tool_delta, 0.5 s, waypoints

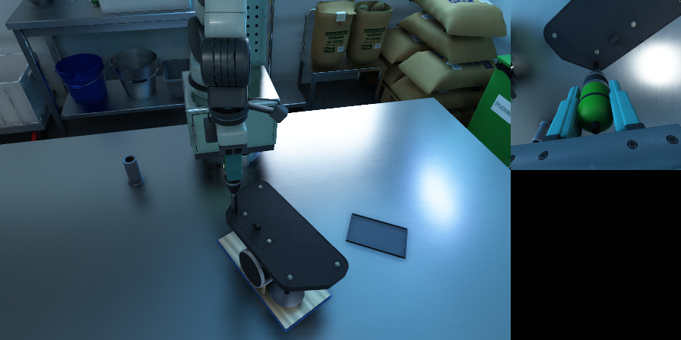R -38 476 504, 1 100 1, 16 1 -99, 36. Camera 1517, 1 69 72, 100 -2 0

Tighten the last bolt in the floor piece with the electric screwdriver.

R500500505500500500490
